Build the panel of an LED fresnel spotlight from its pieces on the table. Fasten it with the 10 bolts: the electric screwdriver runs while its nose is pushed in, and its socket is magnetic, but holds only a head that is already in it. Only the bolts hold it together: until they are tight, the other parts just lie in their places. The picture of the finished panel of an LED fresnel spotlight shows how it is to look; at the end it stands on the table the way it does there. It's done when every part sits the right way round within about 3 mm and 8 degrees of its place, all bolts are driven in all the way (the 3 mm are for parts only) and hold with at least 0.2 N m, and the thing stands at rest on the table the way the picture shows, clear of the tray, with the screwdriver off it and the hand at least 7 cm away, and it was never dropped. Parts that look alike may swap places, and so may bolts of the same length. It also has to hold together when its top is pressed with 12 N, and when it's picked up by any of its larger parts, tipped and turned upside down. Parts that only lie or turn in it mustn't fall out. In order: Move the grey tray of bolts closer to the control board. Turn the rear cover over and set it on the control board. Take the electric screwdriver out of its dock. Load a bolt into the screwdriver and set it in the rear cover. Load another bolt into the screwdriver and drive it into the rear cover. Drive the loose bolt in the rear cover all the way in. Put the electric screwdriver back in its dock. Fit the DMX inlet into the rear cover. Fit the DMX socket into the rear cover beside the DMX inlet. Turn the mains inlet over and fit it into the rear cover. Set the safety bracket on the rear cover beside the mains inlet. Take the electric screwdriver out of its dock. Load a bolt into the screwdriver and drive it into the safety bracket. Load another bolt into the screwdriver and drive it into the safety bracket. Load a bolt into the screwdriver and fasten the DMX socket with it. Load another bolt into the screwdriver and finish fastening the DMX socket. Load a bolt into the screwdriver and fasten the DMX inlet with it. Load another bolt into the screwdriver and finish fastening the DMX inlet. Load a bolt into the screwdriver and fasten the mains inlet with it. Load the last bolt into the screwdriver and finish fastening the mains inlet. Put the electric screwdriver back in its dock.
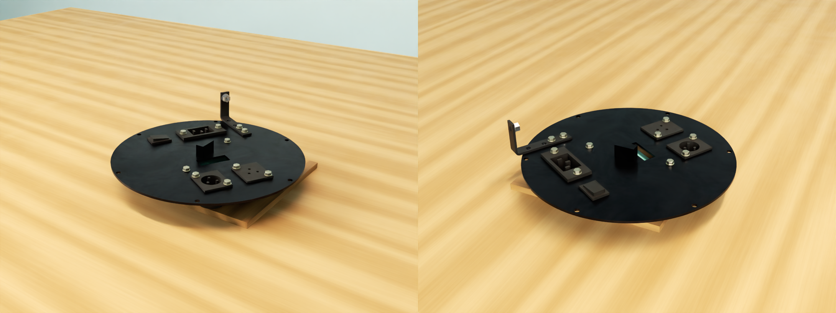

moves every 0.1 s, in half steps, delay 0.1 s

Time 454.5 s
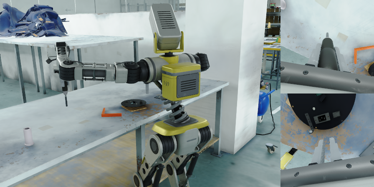C515 R512634739500600500503500600013e580593720 L391594652500600500540500592030e414559586

R534500506500508500500 L512498538500506500500 B500500461
R532500504500506500500 L514498536500506500500 B500500454
R530500504500506500500 L514496534502506500500 B500500447
R528500501498506500500 L516496532502508500500 B500500441
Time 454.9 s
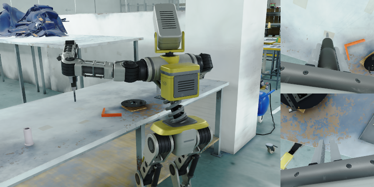C515 R533634742500600500520499598013e598594714 L399594676500600500554500584030e411558608

R528500499498506500500 L517498528500506502500 B500500436
R525500497500506500500 L515498524500504502500 B500500431
R523500497 L516498522500504500500 B500500426
R521500496500504500500 L516498518500506500500 B500500423
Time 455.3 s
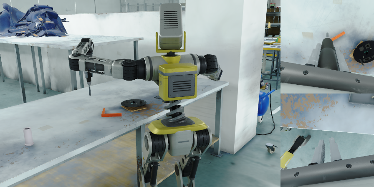C515 R568634739500600500546500589013e628594694 L421594712500600500575500566030e417557647

R517500496500504500500 L514498514 B500500421
R513500495 L511498509502502500500 B500500419
R508500497500502500500 L509498507 B500500418
R506500497 L505498505500502500500 B500500418
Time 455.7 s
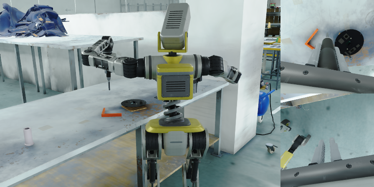C515 R601634728500600500568500574013e647594669 L453594741500600501590500544030e431557678

L502498502 B500500418
R500500500 B500500420
R496500502 L496496498 B500500423
R493500505 L491498495500498500500 B500500426
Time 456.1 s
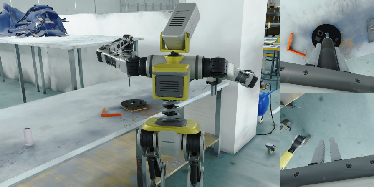C515 R625634712500600500582500557013e656594648 L483594757500600500597500522030e445557698

R491500507500498500500 L485498494 B500500430
R489500511500496500500 L483498494500496500500 B500500435
R488500515500496500500 L479496493e483496488 B500500441
R488500517500496500500 L474498495500496500500 B500500447
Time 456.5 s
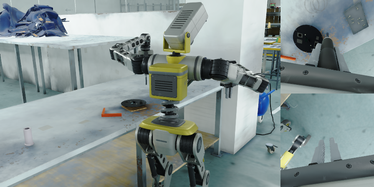C515 R643634694500600500592500539013e660594625 L512594766500600500600500503030e464557716

R486498516500494498500 L472498497500494498500 B500500453
R485498520500494498500 L470498496500494500500 B500500460
R483500522500494500500 L466498496500494500500 B500500468
R483500524500494500500 L464498496500492500500 B500500476
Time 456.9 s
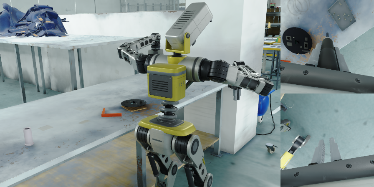C515 R651634681500600500596500528013e658594611 L530594768500600500600500491030e476558725

R483500526500492500500 L460498495500492500500 B500500485
R483500528500492500500 L460498497500494500500 B500500493
R483500528500494500500 L462498498500494500500 B504500498
R485500522500494500500 L468498496500494500500 B513500500
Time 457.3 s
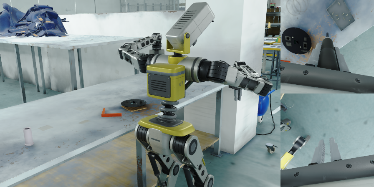C515 R650634683500600500595500530013e656593614 L528594768500600500600500493030e473559725

R492500513 L482498498500496500500 B524500500
R497502508 L494500501 B535500500
R500502504 L498500500 B545500500
B553500500
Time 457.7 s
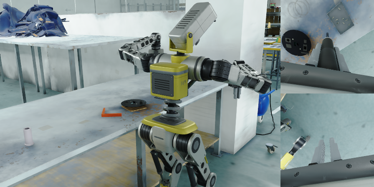C515 R656634695500600500595500532013e665593626 L532594777501600501600499495030e480560734

B559500500
B563500500
B565500500
B565500500
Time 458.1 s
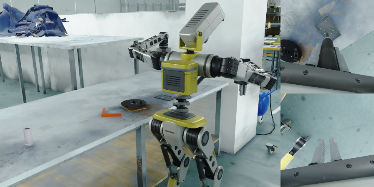C515 R671634712500600500595500532013e678593641 L546594794501600500600500495030e493560749

B563500500
L500498500 B559500500
B553500500
B545500500
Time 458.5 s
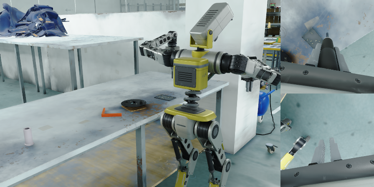C515 R691634735500600500595500532013e700593667 L567594817500600500600500495030e516560774

B535500500
B525500500
B514500500
B504500501
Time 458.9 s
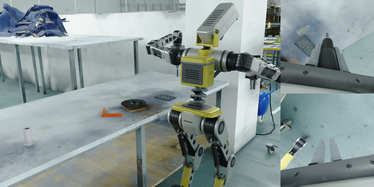C515 R701634746500600500595500532013e708593676 L576594828500600500600500495030e523560783

R496498502500498500500 L494496497502498500500 B499500505
R493498509500496500500 L484496496502496500500 B499500512
R488500517500496500500 L476498497500496500500 B500500519
R484500520500494500500 L470500496498494500500 B501500526
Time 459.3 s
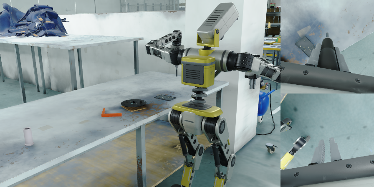C515 R698634750500600500593500536013e706593681 L570594827500600501600500499030e517560780

R484498520500494500500 L468498494500494498500 B501500532
R484500520500494500500 L469496492500494498500 B500500539
R482500518500494498500 L469498492500494500500 B500500545
R482500516500494498500 L471498491500494500500 B500500550
